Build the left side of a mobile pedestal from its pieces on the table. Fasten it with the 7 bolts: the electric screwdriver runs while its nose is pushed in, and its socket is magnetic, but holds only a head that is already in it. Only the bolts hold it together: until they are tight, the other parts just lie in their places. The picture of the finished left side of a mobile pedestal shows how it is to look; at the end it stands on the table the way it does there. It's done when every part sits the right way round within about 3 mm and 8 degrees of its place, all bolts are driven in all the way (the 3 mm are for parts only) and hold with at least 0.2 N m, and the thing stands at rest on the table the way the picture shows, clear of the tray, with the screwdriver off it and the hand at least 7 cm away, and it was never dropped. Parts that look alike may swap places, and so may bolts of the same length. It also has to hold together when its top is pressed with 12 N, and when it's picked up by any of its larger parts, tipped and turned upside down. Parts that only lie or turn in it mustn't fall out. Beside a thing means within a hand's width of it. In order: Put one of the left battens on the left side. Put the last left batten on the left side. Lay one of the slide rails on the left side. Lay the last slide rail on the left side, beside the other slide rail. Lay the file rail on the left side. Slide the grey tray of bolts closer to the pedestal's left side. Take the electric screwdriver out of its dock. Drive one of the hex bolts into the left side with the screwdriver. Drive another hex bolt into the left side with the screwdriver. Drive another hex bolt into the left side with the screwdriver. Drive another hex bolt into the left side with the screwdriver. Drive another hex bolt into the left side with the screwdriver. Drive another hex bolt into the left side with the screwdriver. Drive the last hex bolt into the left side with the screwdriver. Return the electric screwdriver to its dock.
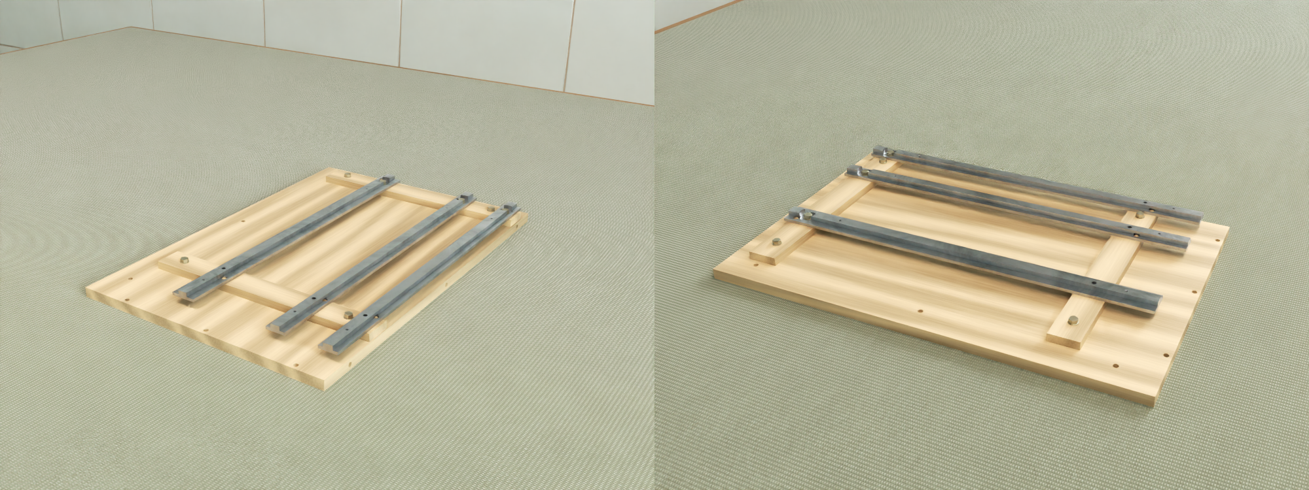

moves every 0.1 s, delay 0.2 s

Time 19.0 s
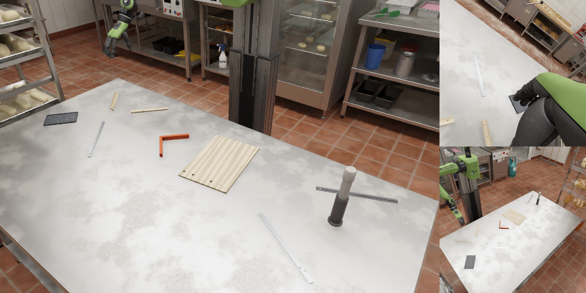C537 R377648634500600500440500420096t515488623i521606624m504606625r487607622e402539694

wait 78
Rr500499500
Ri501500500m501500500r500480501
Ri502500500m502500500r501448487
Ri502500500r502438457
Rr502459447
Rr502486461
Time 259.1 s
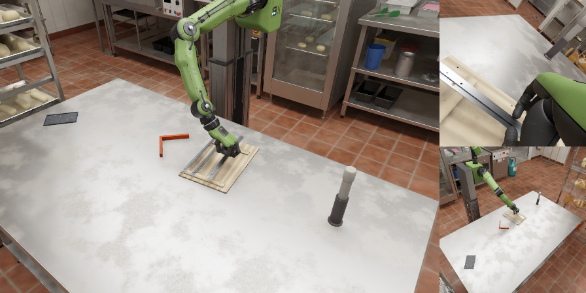C537 R503706502499600496588499452006t518532606i518561608m506545563r490543555e464600553

hold
hold
hold
hold
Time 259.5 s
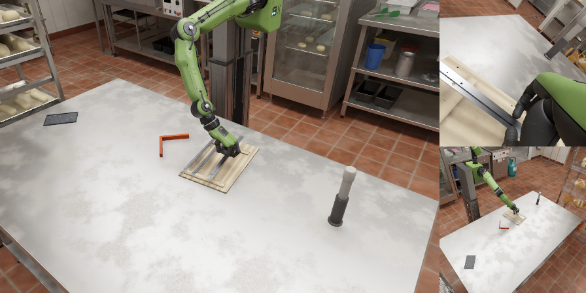C537 R503706502499600496588499452006t518532606i518561608m506545563r490543555e464600553

hold
R500500501499500500500
R500501501
R500502501498500501500
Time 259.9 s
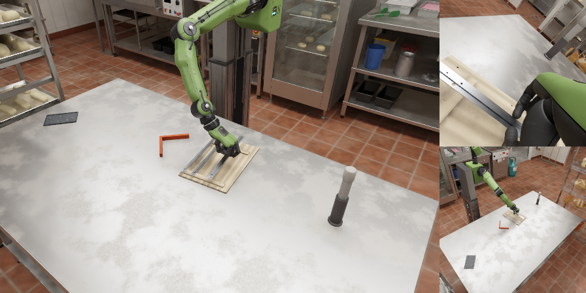C537 R503706502499600496588499452006t518532606i518561608m506545563r490543555e464600553

R501503500498500501500
R501503500497500501500
R500503500497500502500
R500503501497500502500
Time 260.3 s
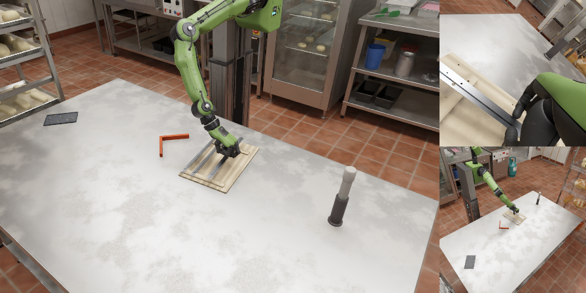C537 R503707502498600493588498452006t518532606i518561608m506545563r490543555e463601554

R500504501497500502500
R500503501497500502500
R500503501498500502500
R501503501498500501500
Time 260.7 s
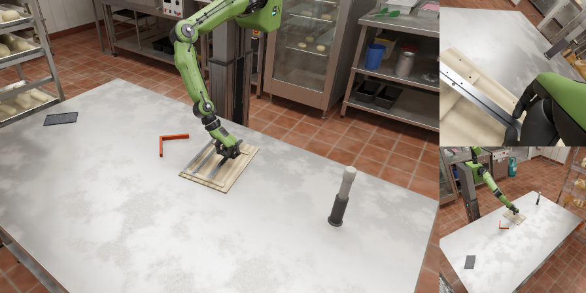C537 R503708502495599488588499452006t518532606i518561608m506545563r490543555e463603556

R501502500498500501500t499505497
R501501500
R501500500499500501500
Rt500505497
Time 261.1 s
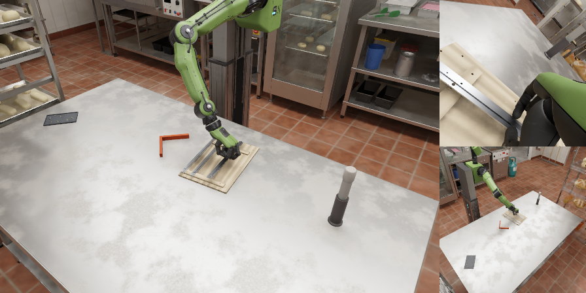C537 R503709502494599486588499452006t517532606i518561608m506545563r490543555e462604557

R500500500
hold
hold
hold
hold
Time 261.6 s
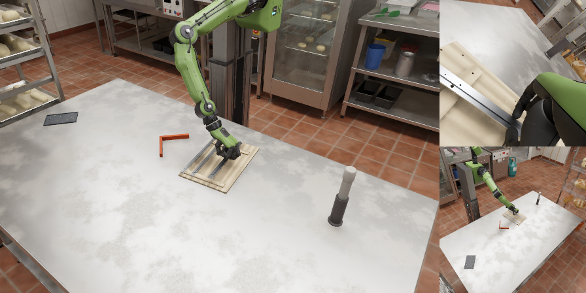C537 R503709502493599485588499452006t517532606i518561608m506545563r490543555e462604557

hold
hold
R501500500501501500500
hold
R501500500500502500500
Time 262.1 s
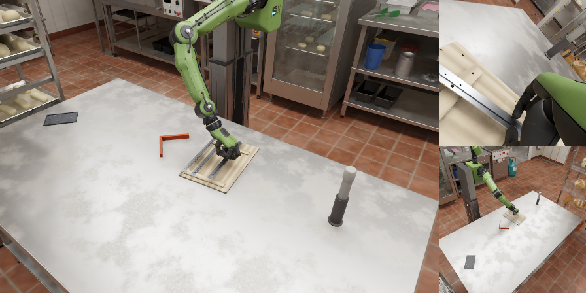C537 R503709502493599486587499451006t517532606i518561608m506545563r490543555e462604556

R501499500500502500500
hold
R500500500
hold
